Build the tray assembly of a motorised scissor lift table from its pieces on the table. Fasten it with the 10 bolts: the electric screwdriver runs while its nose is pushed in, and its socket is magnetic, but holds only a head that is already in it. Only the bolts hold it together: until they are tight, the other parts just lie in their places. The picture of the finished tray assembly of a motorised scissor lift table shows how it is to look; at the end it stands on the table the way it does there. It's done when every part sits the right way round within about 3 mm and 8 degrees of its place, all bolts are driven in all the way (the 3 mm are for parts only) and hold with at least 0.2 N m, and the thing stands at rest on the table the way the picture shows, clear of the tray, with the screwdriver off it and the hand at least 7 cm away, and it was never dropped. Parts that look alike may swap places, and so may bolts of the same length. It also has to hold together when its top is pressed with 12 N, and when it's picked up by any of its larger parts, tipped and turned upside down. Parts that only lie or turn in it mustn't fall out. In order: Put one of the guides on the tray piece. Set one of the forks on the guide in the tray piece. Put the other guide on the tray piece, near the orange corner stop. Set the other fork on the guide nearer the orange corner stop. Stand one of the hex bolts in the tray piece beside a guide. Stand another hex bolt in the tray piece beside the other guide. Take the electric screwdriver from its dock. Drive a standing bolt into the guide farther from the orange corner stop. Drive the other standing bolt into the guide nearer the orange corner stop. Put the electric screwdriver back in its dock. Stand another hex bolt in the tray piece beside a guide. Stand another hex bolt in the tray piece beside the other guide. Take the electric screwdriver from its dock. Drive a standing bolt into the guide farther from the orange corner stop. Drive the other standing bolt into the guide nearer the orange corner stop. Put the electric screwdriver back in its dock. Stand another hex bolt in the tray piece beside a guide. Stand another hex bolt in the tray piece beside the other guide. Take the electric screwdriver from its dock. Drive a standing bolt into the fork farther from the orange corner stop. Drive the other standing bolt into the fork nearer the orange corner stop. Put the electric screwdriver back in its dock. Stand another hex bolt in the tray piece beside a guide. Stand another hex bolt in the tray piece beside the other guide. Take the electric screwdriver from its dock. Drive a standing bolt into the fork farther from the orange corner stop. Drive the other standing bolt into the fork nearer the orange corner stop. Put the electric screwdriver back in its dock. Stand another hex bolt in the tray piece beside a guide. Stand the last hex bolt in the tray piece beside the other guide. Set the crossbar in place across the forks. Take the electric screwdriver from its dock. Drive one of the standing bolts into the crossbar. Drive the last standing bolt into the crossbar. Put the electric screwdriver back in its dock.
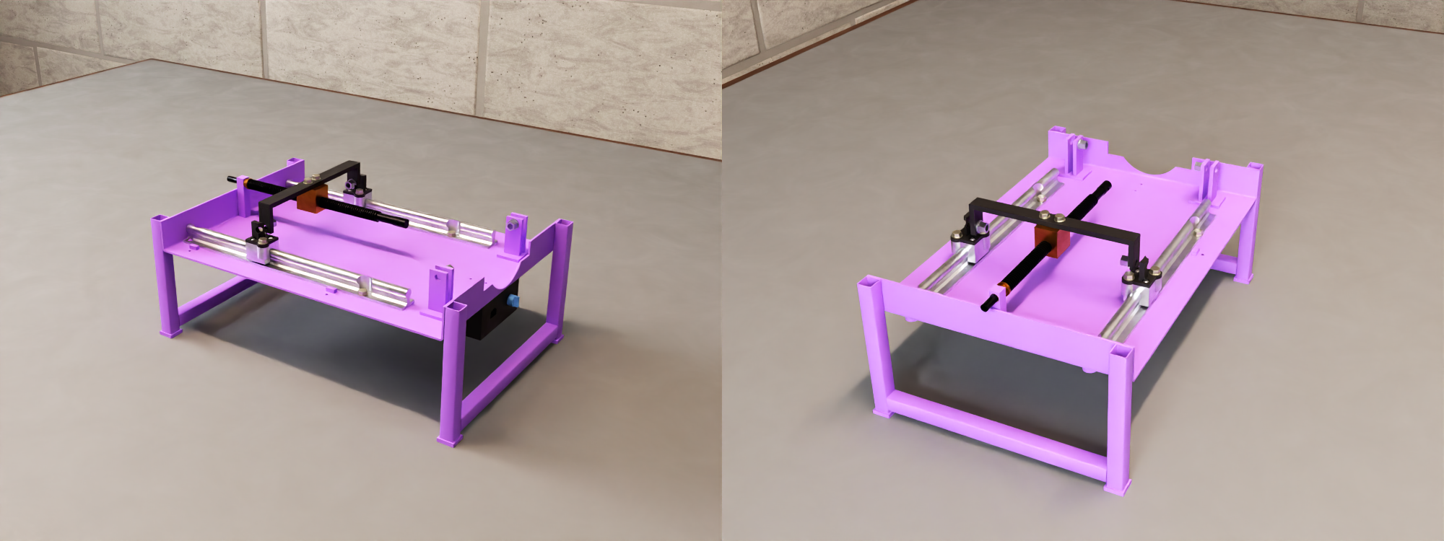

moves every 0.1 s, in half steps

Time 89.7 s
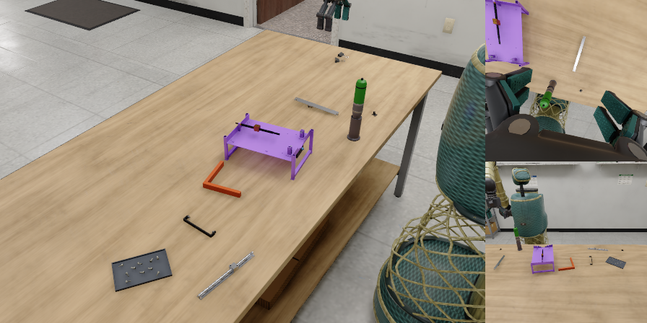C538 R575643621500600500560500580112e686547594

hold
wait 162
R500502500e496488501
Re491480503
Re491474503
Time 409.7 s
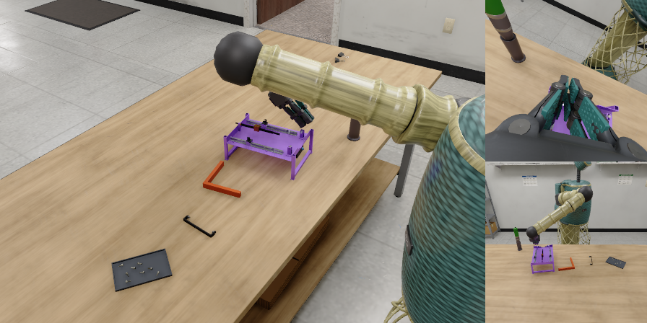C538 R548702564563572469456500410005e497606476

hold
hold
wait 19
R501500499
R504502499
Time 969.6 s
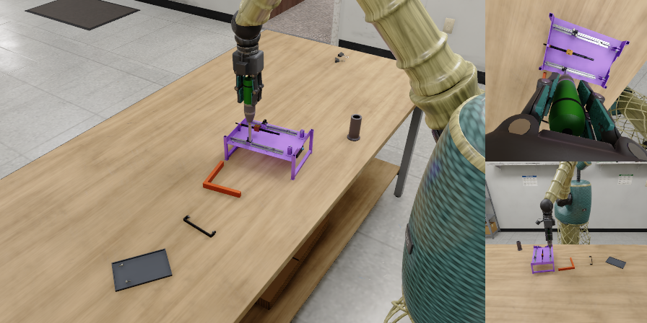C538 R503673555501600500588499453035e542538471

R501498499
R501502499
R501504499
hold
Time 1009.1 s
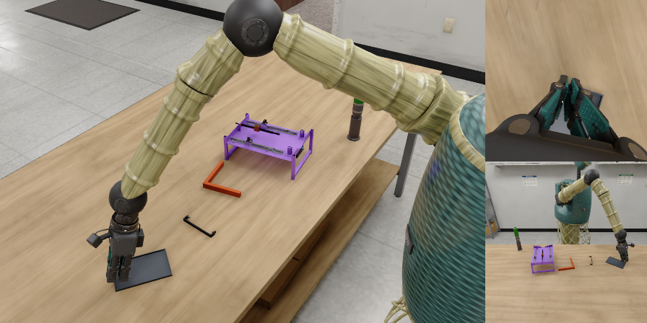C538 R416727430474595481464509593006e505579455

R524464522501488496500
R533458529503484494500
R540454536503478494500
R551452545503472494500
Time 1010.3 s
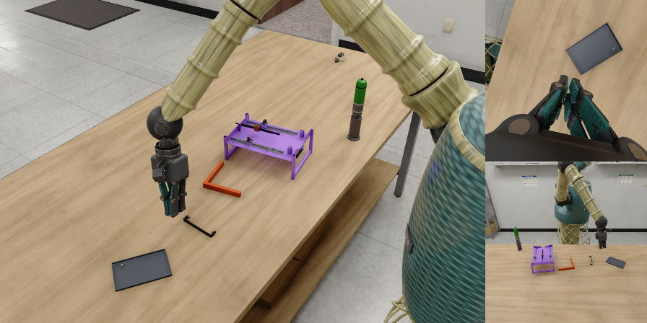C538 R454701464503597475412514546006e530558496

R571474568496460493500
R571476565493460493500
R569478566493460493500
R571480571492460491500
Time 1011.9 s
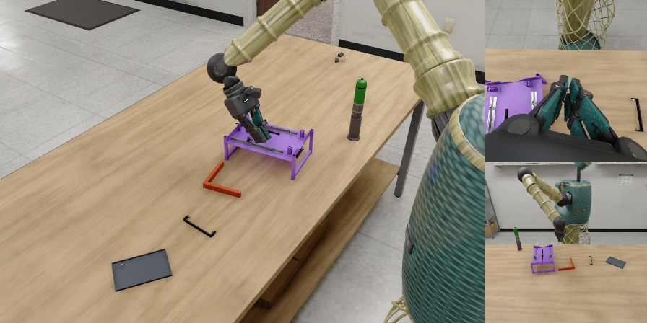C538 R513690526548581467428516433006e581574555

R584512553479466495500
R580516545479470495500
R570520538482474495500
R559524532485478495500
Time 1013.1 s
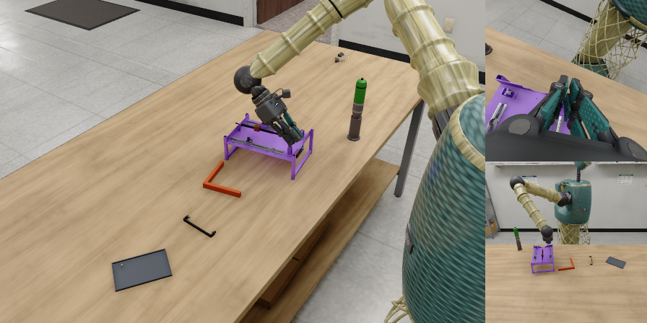C538 R537703540561572467452500412006e598590567

hold
hold
R500500497
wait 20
R499500499
hold
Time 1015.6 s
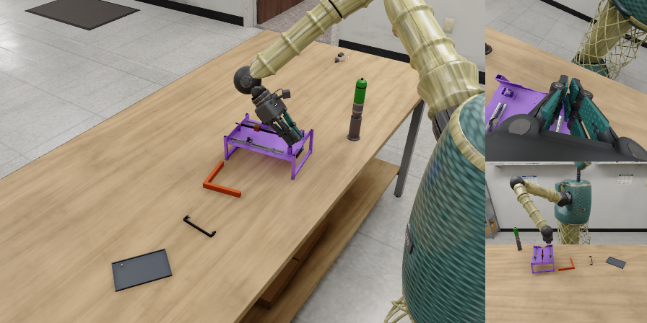C538 R536703540561572467452500412006e598590567

R496504499
R496508499
R499508499
R500506497
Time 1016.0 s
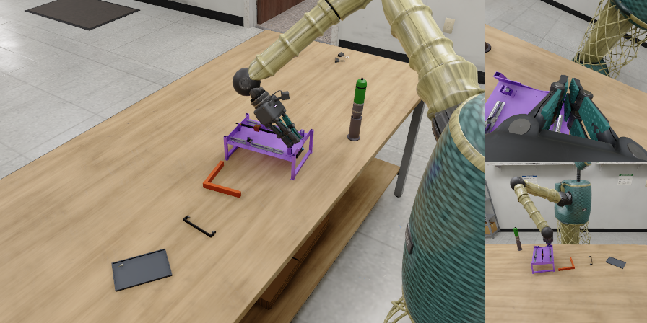C538 R536704540561572467452500412006e596591567

hold
hold
hold
hold
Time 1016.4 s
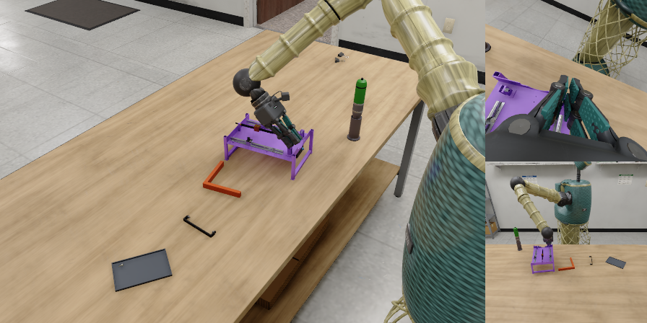C538 R536705540561572467452501412006e596591567

hold
hold
hold
hold
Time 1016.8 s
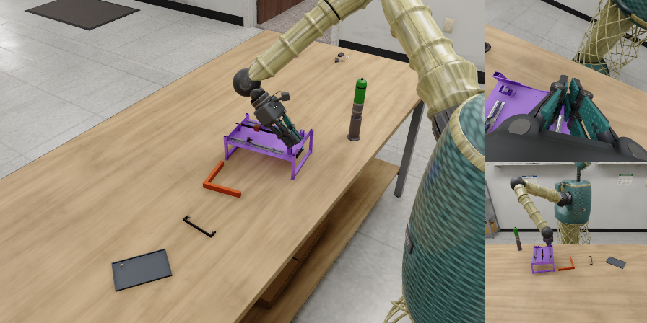C538 R536705540561572467452501412006e596591567

hold
hold
hold
hold
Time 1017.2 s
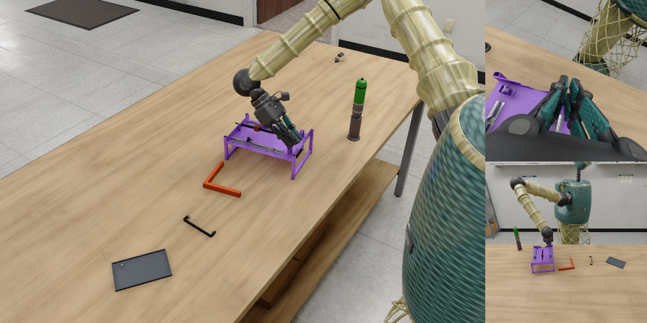C538 R536705540561572467452501412006e596591567

R499498499500500500514
R499498499500500500511
hold
hold
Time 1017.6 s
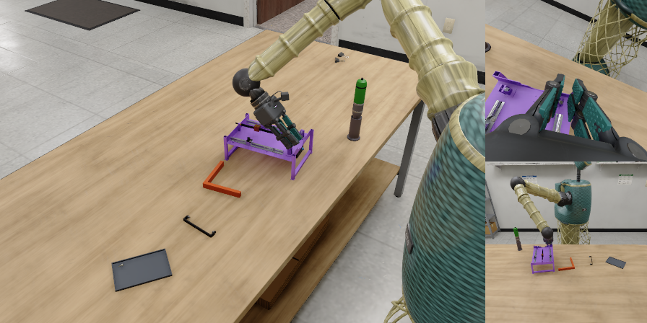C538 R536705540561572467452501412017e596591567

hold
hold
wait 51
R501498499
R501494499
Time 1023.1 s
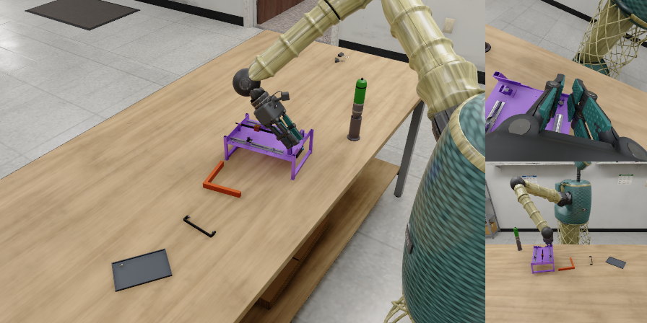C538 R536704540561572467452501412017e596591567

R500488497
R500482497
R497478497499498501500
R487474493499494504500
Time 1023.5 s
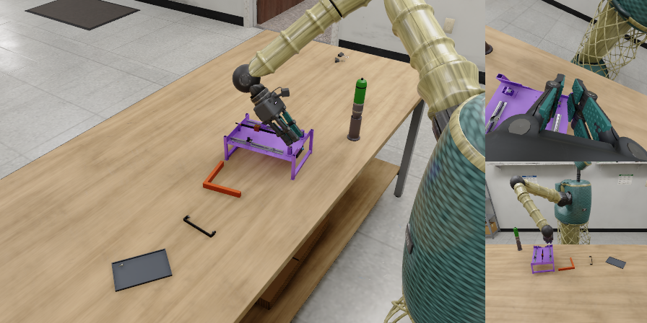C538 R535701540561572467453499412017e598589567

R476472487501492507500
R462472481501490510500
R452472476501486513503
R444474471501480516503
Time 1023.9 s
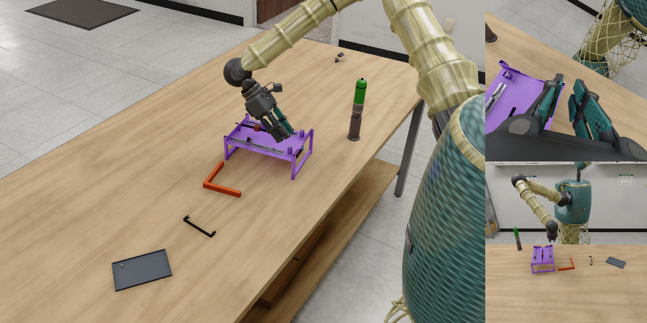C538 R526695535557578474462497408019e594585564

R437480463501476518495
R426484455502474520500
R419486450504472521495
R416490447504470521500
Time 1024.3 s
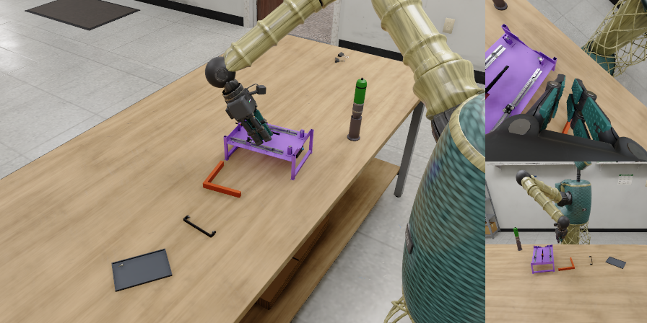C538 R509691526549586487483495402015e582580558

R418494443504468521500
R422498442505468520500e436484462
R426500438505468517500
R432504432507468516500
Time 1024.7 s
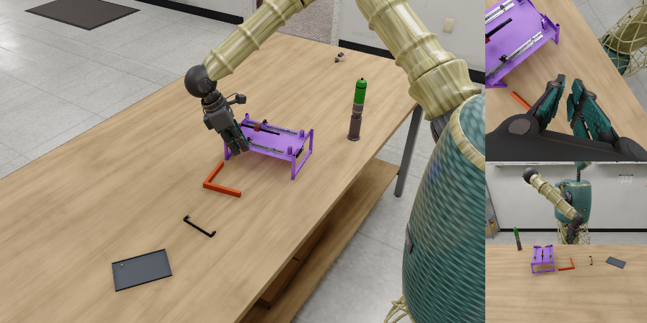C538 R494691515541591500506498400015e567575549

R434508428508470514500
R436510422507472513500
R438512421507474510503e429494441
R436514425505478509503
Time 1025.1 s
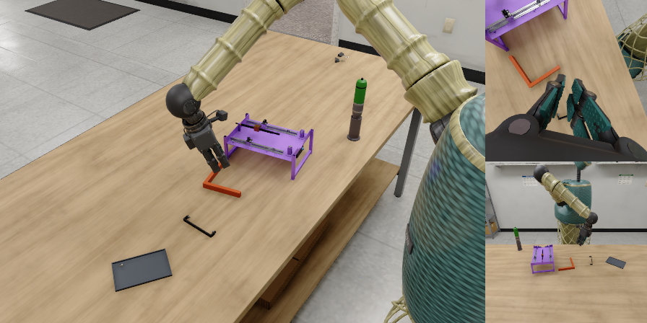C538 R478694496530594515529506405018e550572536

R434516425504484507503
R435518427504490504496
R435518429503492503495
R433520436
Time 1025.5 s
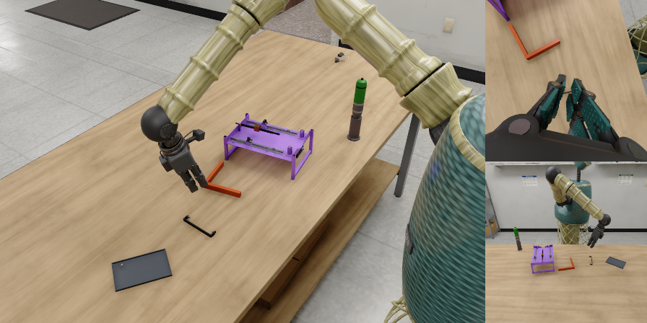C538 R462698481527594520537509408013e533574521

R432524443e442532451
R430526445
R428528442
R428532442500500503503
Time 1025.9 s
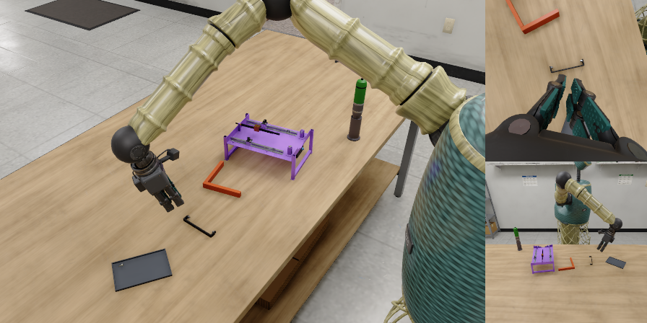C538 R447704468527594520537509407013e520581508

R430538442
R433542442499500501497
R433544442499500501495
R437544449
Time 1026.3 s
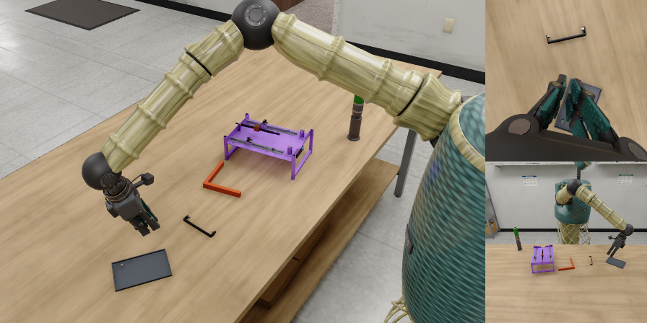C538 R431713455527594520537509408010e507593494

R444544454e460558450
R454546461
R462548470
R472540480
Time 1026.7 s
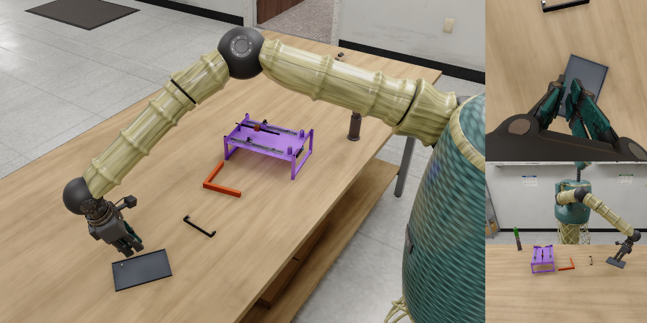C538 R422723447527594520537509408011e499606483

R480532488
R489524494
R494520497
R499514499
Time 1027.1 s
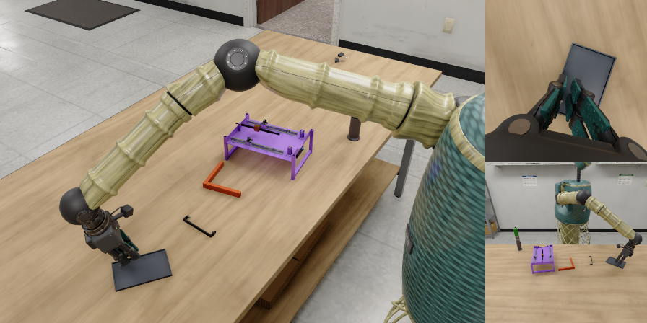C538 R419729446526595520537509408011e497611480

R501508499
hold
R500500500
R500500500
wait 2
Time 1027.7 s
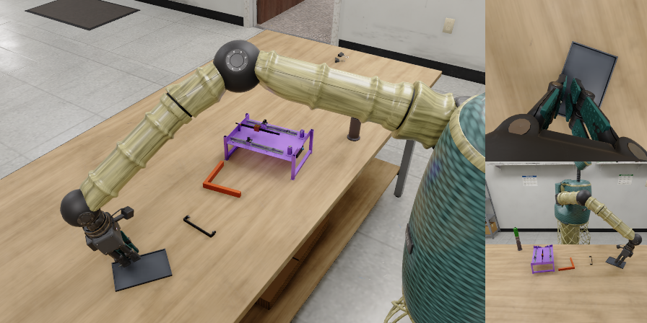C538 R419729446526595520537509408011e496612480

hold
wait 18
R499502501
R496504501
R496506501
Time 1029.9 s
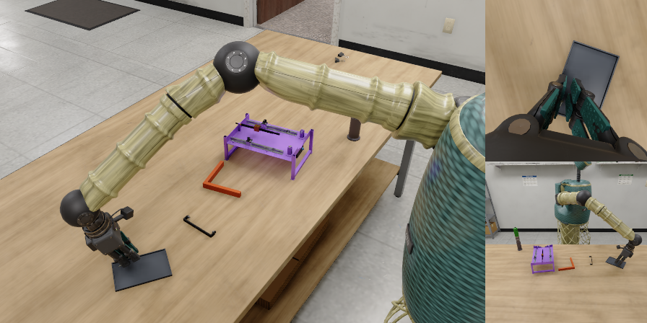C538 R419730446526595520537509408011e496612480

R499508499
R501508499
R501508499
R500508500
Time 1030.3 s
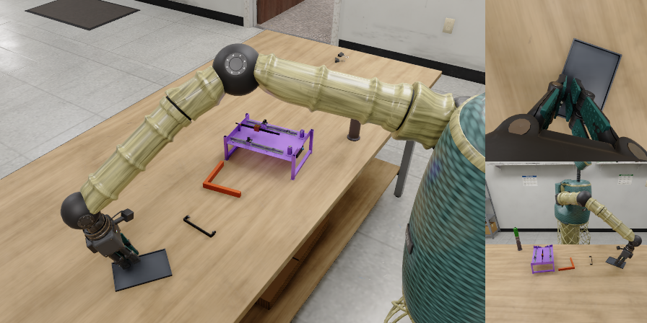C538 R419732446526595520537509408010e496614479

R499508499
R500500500
hold
hold
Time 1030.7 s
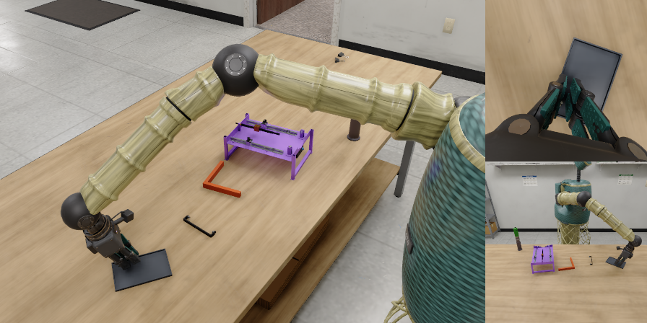C538 R419732446526595520537509408010e496614479

hold
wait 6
R499498501
R497498500
hold
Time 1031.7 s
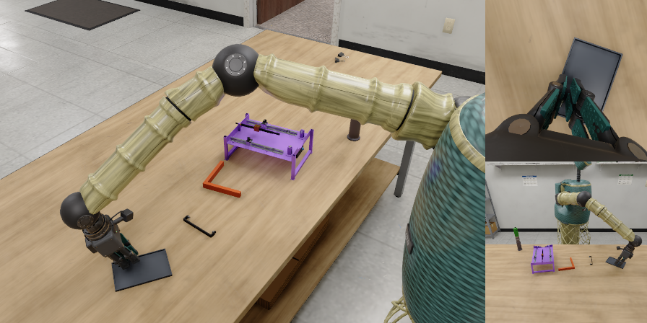C538 R418732446526595519537509408010e496614479

hold
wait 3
R500500500500500500489
hold
hold
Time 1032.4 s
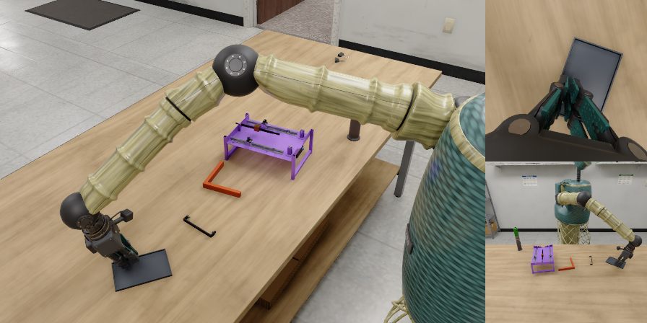C538 R418732446526595519537509408006e496614479

hold
hold
hold
hold
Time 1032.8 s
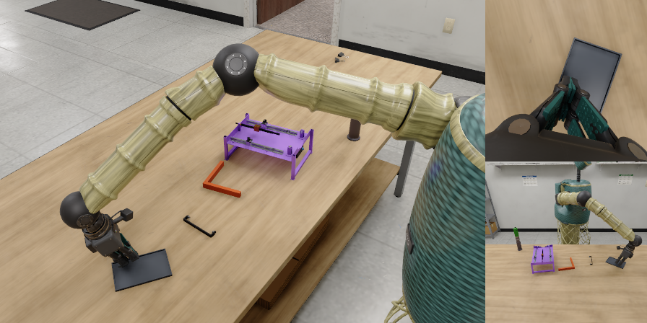C538 R418731446526595519537509408000e496614479

R500500500
hold
hold
hold
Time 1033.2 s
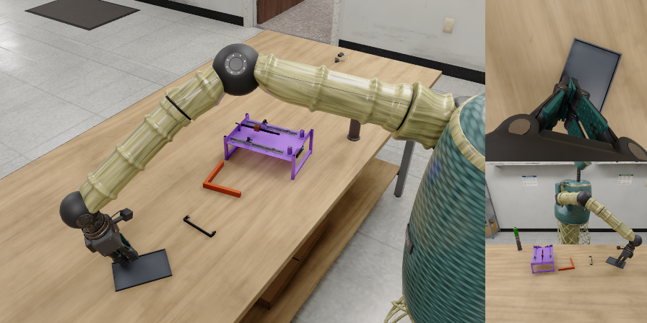C538 R418731446526595519537509408000e496614479

hold
hold
hold
hold
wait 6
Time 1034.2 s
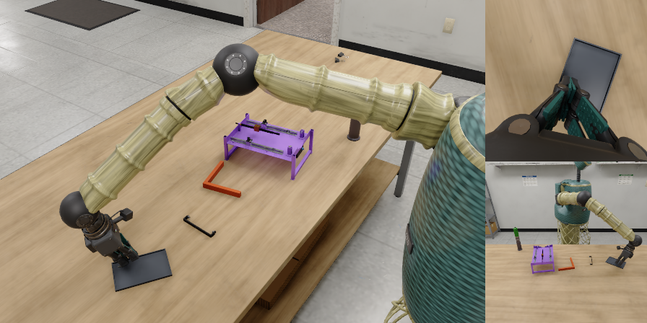C538 R418731446526595519537509408000e496614479

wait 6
R500500500
R500498500
R501492499
R501484499500502500514
R501478499500506503507
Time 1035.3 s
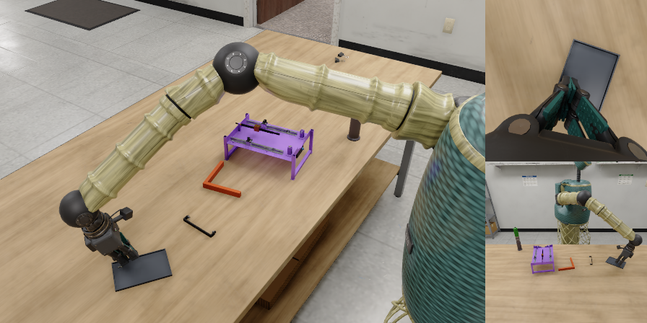C538 R418729446526595519536509407000e496612479

R503478500501512504514
R504478499504520507500
R503478497504526510523
R504478496504534513500
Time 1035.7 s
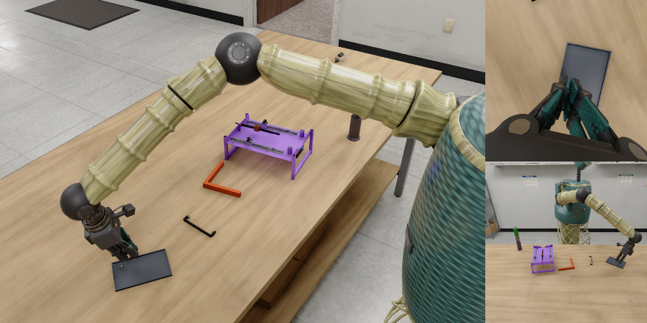C538 R419725445524595518525512404004e498606480

R507480496503542514539
R507486496504550516500
R506490494502556517520
R507492496502560517500e513468507
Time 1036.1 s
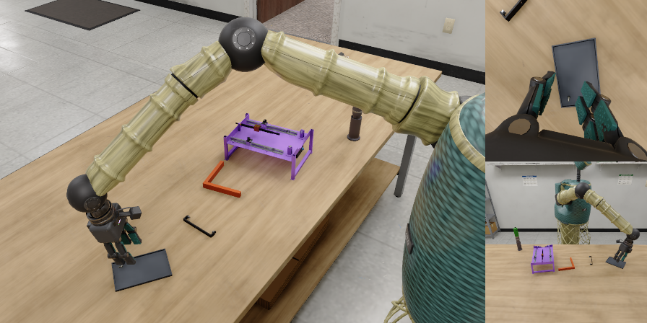C538 R420722444517598513484516403061e500598481

R507490496501560516515
R509492495498558516500
R509494495498560516516
R510494496500560514500
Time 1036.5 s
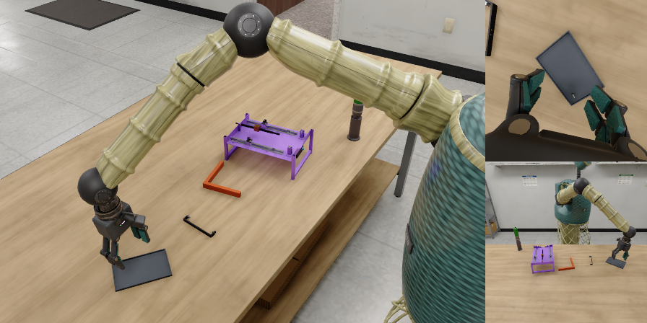C538 R422720443509599507440511421092e503591481

R509492497498558513510
R506492497496552510500
R507494496494544508505
R506496497496536507500
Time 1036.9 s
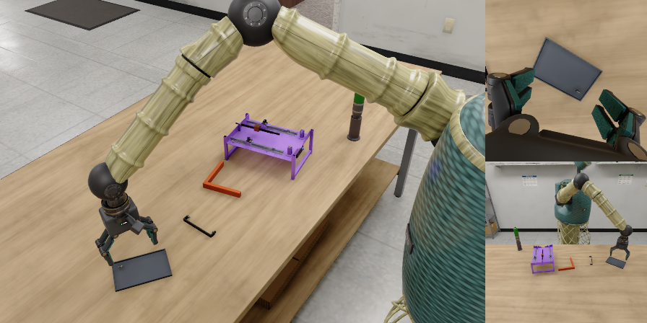C538 R424719443503600502413503451110e506584479

R504494496499528504500
R503496497499522504503
R501500499499514501500
hold
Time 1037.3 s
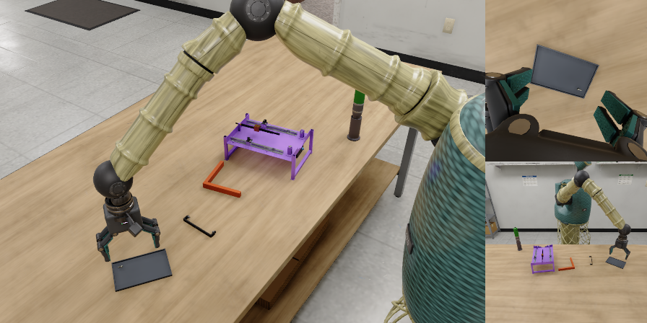C538 R424718442500600500405500467112e507581477

R500500500500502500500
hold
hold
hold
